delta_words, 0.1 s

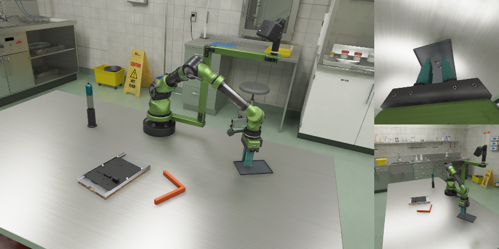R 303 667 1028, 0 100 1, -10 -1 99, 25. Camera 703, 3 44 90, 100 -7 0

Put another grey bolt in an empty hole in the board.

R right 0 close 3
